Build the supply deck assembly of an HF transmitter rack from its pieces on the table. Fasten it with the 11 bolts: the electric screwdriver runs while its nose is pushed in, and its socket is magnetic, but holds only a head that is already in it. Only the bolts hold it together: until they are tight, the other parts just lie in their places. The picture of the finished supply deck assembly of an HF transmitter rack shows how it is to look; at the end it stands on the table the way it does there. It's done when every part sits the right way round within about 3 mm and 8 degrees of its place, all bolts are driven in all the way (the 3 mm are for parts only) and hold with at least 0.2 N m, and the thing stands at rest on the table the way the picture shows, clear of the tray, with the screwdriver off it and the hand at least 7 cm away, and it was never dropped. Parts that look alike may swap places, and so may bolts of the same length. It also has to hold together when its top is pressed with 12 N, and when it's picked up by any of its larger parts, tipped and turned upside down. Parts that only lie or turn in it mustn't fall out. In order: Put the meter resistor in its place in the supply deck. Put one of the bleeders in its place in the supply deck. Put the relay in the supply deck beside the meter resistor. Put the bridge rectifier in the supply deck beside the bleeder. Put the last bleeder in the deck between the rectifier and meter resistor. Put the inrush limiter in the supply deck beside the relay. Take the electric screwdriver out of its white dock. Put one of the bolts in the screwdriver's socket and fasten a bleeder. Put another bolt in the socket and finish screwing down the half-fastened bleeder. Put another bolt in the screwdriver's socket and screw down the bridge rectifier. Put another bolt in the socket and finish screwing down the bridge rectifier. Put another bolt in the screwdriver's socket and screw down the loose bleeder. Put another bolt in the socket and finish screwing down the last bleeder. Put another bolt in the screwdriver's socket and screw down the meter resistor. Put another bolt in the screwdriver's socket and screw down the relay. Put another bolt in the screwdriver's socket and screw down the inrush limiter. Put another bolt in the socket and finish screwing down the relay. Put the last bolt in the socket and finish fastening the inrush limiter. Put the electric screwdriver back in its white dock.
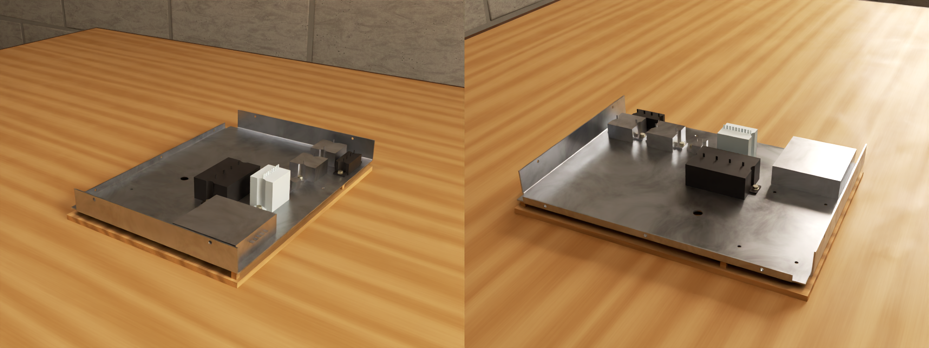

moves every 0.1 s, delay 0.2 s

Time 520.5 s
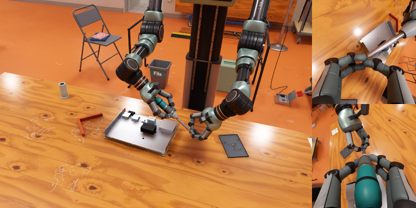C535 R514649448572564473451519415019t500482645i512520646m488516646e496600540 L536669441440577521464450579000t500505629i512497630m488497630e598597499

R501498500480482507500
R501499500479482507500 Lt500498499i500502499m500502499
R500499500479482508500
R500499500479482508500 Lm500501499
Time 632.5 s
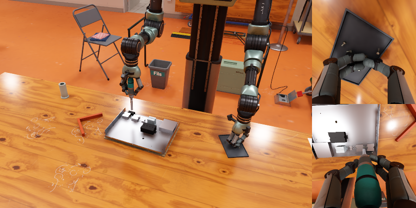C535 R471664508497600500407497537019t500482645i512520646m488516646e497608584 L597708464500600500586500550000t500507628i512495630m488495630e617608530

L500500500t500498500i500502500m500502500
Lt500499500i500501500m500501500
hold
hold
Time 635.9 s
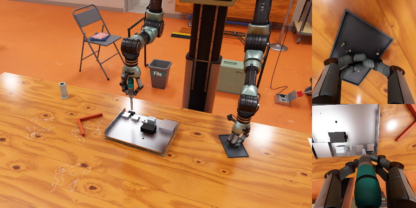C535 R471664508497600500407498537019t500482645i512520646m488516646e497608584 L597708464500600500586500550000t500506628i512496629m488497630e617608529

R513489479496493490500 L497468499501497501500t500498499
R518485471494491487500 L493458497501493502500
R522484466493490485500 L481462493503485505500
R523483463492489484500 L469474490506476509500
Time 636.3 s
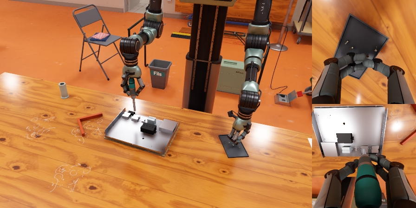C535 R476661501508600496405509529019t500482645i512520646m488516646e495608577 L596699464499600501585500553000t500506628i512496630m488497630e619609534

R523482462490488484500m500483493 L461480485508470512500
R522483462490489484500 L461483484510469511500
R523482462489489484500 L460482484511468511500
R524482462488489484500 L459482485512469511500
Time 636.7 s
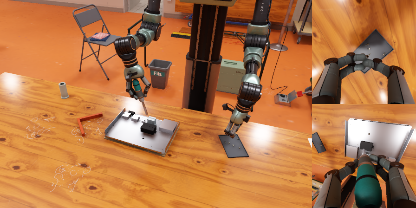C535 R486654485532594487406533511019t500482645i512520646m488516646e492607566 L582688459485599506560504580000t500506628i512496630m488497630e614608527

R524482464488490485500 L460482485513470510500
R524482464488491485500 L461482485514470510500
R524484463487492485500 L461482484516471509500
R524486464487493486500 L460482484518472509500
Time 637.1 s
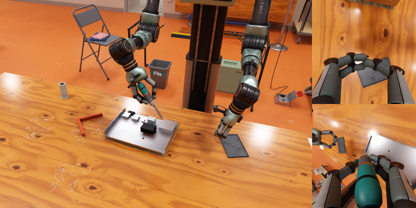C535 R496647468555581480416554490019t500482645i512520646m488516646e491604553 L564680452467593513519493598000t500506628i512496630m488497630e608606517

R524494471490495490500 L460482484518473508500
R523505482494497494500 L463484485518475507500
R519509492 L469485488516479506500
R512506497 L477488492513485505500
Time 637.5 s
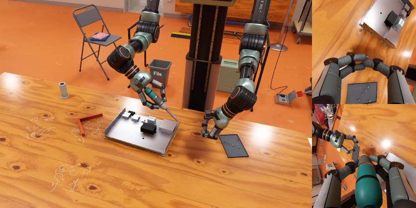C535 R507643453570566474429565473019t500482645i512520646m488516646e492601544 L547673445449584519481468593000t500506628i512496630m488497630e602600505

R506503500 L486492497508491503500
R503502501 L493495499503495501500
L498498500501498501500
R501500501 L499499501
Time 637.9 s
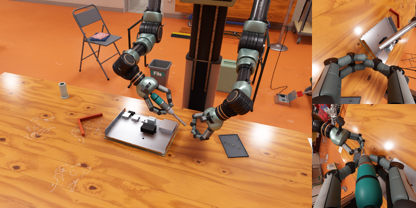C535 R511646451571565473430565472019t500482645i512520646m488516646e495601543 L537669442441578522466451581000t500506628i512496630m488497630e599597500

R502499501 L500498500500499500500
R502499501 L499498501501499500500
R502500501 L499498501501499500500
L499498501501499500500
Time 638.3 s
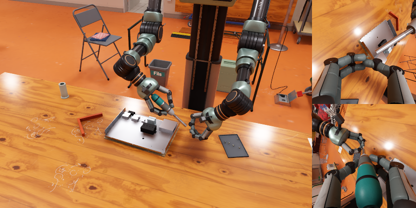C535 R512647451571565473430565472019t500482645i512520646m488516646e495601543 L537669441440577521465451580000t500506628i512496630m488497630e599597500

R501499501
hold
hold
hold
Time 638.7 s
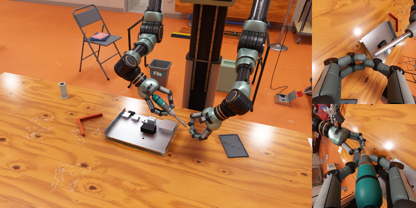C535 R512647451571565473430565472019t500482645i512520646m488516646e495601543 L536669441440577522464450578000t500506628i512496630m488497630e598597499

hold
hold
hold
hold
hold
hold
hold
hold
hold
hold
hold
hold
Rt500524489
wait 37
R501498499
R503499496
R505499494
R505500495 L500499501
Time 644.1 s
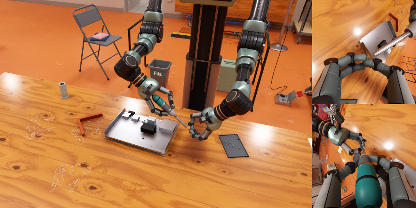C535 R513648450571565473430565472019t500482645i512520646m488516646e495600542 L536669441440577522464450578000t500506628i512496630m488497630e598597499

R504500497 L500498501
R503500499
R502499501498499501500
R501499501497498501500
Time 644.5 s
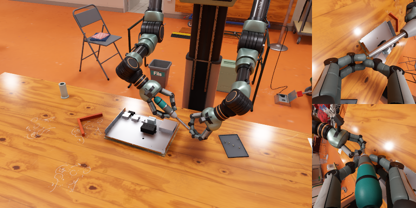C535 R514648448571565473430565472019t500482645i512520646m488516646e496600540 L536669441440577522464450578000t500506628i512496630m488497630e598597499

R501500501494495502500
R501500501490491503500
R501500501485487505500
R500499501482484506500
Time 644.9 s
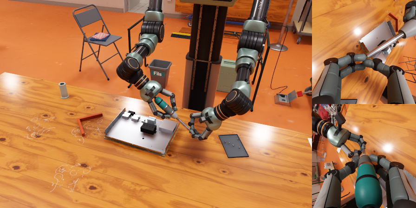C535 R515649448571565473431560461019t500482645i512520646m488516646e496600540 L536669441440577522464449578000t500505628i512496630m488497630e598597499

R500499501480483507500
R500499502480483507500
R500499502479482507500
R500500502479482507500
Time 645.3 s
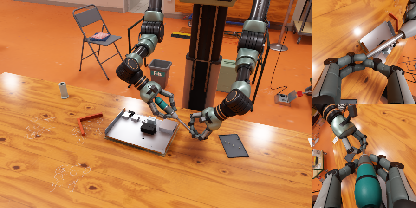C535 R515649448572564472439538431019t500482645i512520646m488516646e496600540 L536669441440577522464449578000t500505628i512496630m488497630e598597499

R499500501479482507500
R498500500479482507500
R499499499480482507500
R500498499480483507500
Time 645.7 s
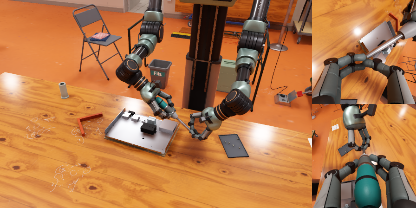C535 R514649448573563472459507409019t500482645i512520646m488516646e495600540 L536669441440577522464449578000t500505628i512496630m488497630e598597499

R501498500479482507500
R501499501479482507500
R501499500479482507500
R501499500479483507500
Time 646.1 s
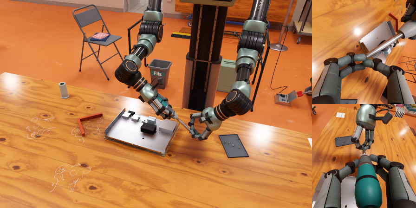C535 R514650447573562473485476404019t500482645i512520646m488516646e495599539 L536669441440577522464450578000t500505628i512496630m488497630e598597499

R501499500480483507500
R501499500482484506500
R501499500486487505500m500484493
R501499501489491504500
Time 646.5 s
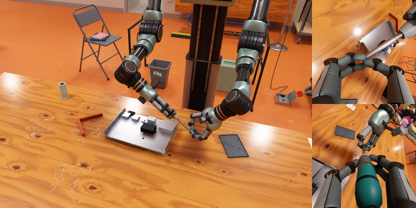C535 R514650447574561473511449415019t500482645i512520646m488516646e494598538 L536669441440577522464449578000t500505628i512496630m488496630e598597499

R501499501493495502500
hold
hold
hold
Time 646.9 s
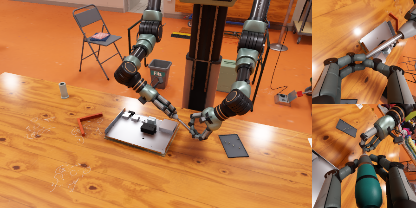C535 R514650447574561473521441422019t500482645i512520646m488516646e494598538 L536669441440577522464449578000t500505628i512495630m488496630e598597499

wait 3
R501498501
hold
Lt500499500
Li500501500m500501500
hold
hold
Lt500500499m500501500
R501498501504504499500
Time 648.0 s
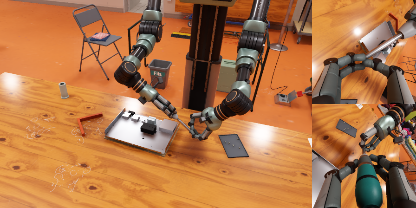C535 R514650447574561473521441422019t500482645i512520646m488516646e494598538 L536669441440577522464449578000t500505629i512495630m488496630e598597499

R500498502518516494500
R499497504531527489500
R498496505536532487500
R498496504536532488500 Lt500499500
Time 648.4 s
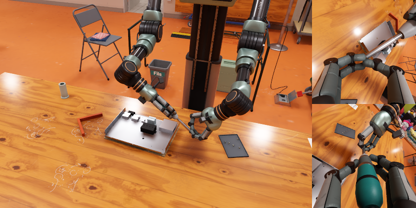C535 R514649447574562473504456411019t500482645i512520646m488516646e494598538 L536669441440577522464449578000t500506628i512496630m488496631e598597499

R498495503537532487500
R498494503537532487500
R497494504537533487500
R498494505537533487500
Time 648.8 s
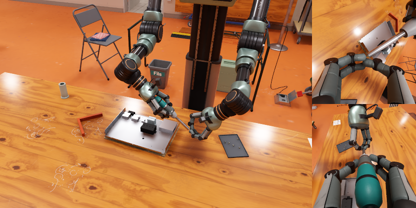C535 R513648448572563472452517414019t500482645i512520646m488516646e495600540 L536669441440577522464449578000t500506629i512496630m488496631e598597499

R499496507538533487500
R500498508533528489500
R501499506519516494500
hold
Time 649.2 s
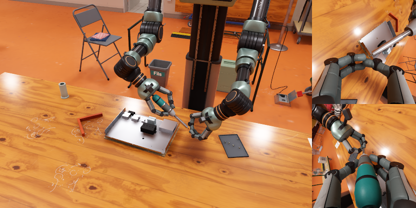C535 R512647451571565473430562465019t500482645i512520646m488516646e495601542 L536669441440577522464449578000t500506629i512496630m488496631e598597499

Ri500475489
hold
hold
hold
hold
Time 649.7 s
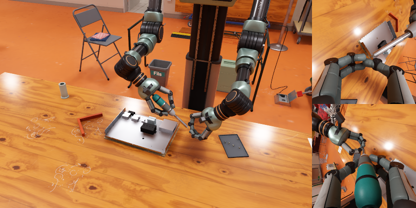C535 R513647451571565473430565471019t500482645i512520646m488516646e495601542 L536669441440577522464449578000t500506629i512496630m488496631e598597499

hold
hold
hold
hold
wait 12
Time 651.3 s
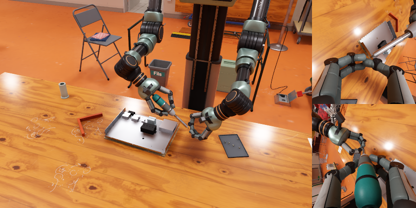C535 R513647451571565473430565471019t500482645i512520646m488516646e495601542 L536669441440577522464449578000t500506629i512496630m488496631e598597499

hold
hold
hold
hold
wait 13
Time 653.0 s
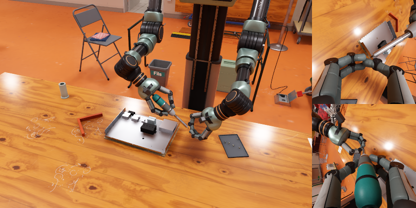C535 R513647451571565473430565471019t500482645i512520646m488516646e495601542 L536669441440577522464450578000t500506629i512496630m488496631e598597499

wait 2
R499499503501501501500 L502500502501498499500
R495501509503502503500m500484494 L508503505503494496500t500502500i500498500m500498499
R491503517505503506500 L515507508506489493500t500505501i500494501m500494500
R487506526507504510500 L522512511508484489500t500506501i500493501m500493500
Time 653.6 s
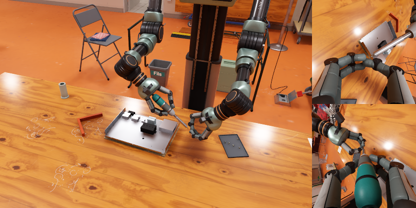C535 R512648452570567474428564473019t500482645i512520646m488516646e496601544 L537669441441578521460449576000t500506629i512496630m488496630e599598500

R484508532509505512500 L526514513510480486500
R482509535511506513500 L529516515511477484500t500503500i500497500
R480509537512508514500 L531518515510475484500m500498500
R480510537511509515500 L532519515509474484500m500499500
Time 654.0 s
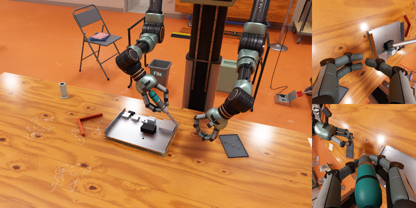C535 R505652465556580479417554487019t500482645i512520646m488516646e498605553 L548676446451586517431450553006t500512630i512489631m488489630e603602508

R480510536510509515500 L532518514508474484500
R480511537510510516500 L533519515507472484500
R480511537510511516500 L533519515506472485500
R481512537510512516500 L532519516504472485500
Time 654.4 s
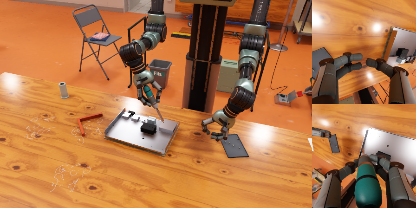C535 R495657480534593486406535506019t500482645i512520646m488516646e502608564 L562684452467594512408465516007t500513629i512489631m488489630e607606517

R480512538509513516500 L533520516503471485500
R481511537508513516500 L533520516502471486500
R482511533507512515500 L533518515501472487500
R487514525505509512500 L530518514499474489500
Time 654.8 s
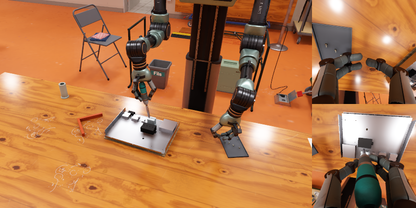C535 R486662496510599495404511527019t500482645i512520646m488516646e507609574 L577693458484598506405486474007t500513629i512489631m488489630e611608525

R492516516503506508500 L526516512498477490500
R496515508 L520512509498483492500
R499512503 L514508507499488495500
R500509501 L509505505499492497500
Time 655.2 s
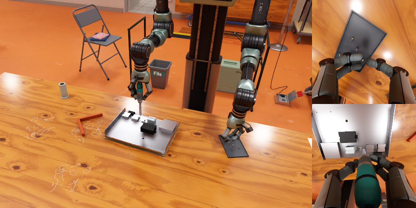C535 R482669504497600499407497537019t500482645i512520646m488516646e510608579 L588700463497600501417498444007t500513629i512489631m488489630e613608531

R501506500 L505503503499495498500
hold
hold
R500499501
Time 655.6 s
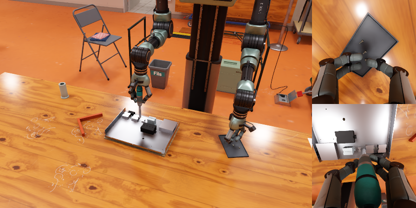C535 R482672504497600500407497537019t500482645i512520646m488516646e510608579 L591702464500600500422500437007t500513629i512489631m488489630e614608532

hold
hold
hold
hold
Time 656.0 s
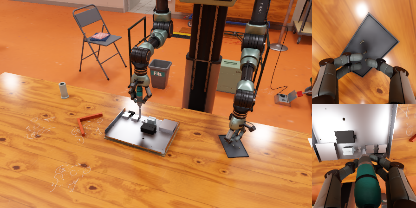C535 R482672504497600500407497537019t500482645i512520646m488516646e510608579 L591702464500600500422500437007t500513629i512489631m488489630e614608532

hold
hold
hold
hold
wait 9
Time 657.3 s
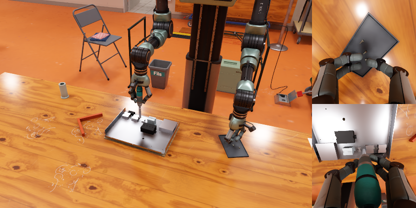C535 R482672504497600500407497537019t500482645i512520646m488516646e510608579 L591702464500600500422500437007t500513629i512489631m488489630e614608532

hold
hold
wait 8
R500499502
R500500502
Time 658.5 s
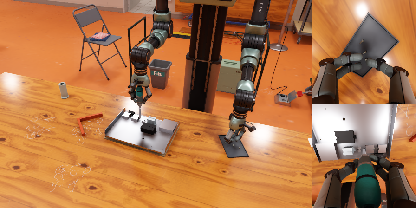C535 R482672504497600500407497537019t500482645i512520646m488516646e510608579 L591702464500600500422500437007t500513629i512489631m488489630e614608532

R500501501
R501502501
R500503501
R500502501
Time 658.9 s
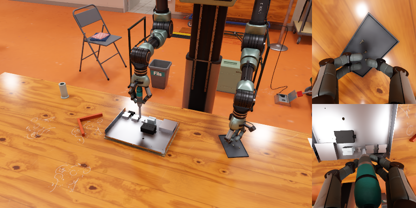C535 R482673504497600500407497537019t500482645i512520646m488516646e510608579 L591702464500600500422500437007t500513629i512489631m488489630e614608532

R498500501
R498500502
hold
hold
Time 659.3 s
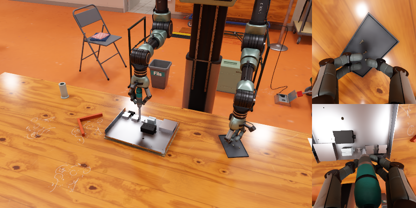C535 R481675504497600500407498537019t500482645i512520646m488516646e509608579 L591702464500600500422500437007t500513629i512489631m488489630e614608532

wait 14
Rt500525488
hold
hold
hold
hold
hold
hold
hold
hold
hold
hold
R500498501
hold
hold
R500498501
hold
hold
R500499501
R500500501
hold
R500500501
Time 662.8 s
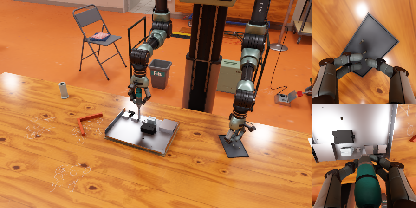C535 R481675504497600500407498537019t500482645i512520646m488516646e508608579 L591702464500600500422500437007t500513629i512489631m488489630e614608532

R500500501
R500501501
hold
R500500500
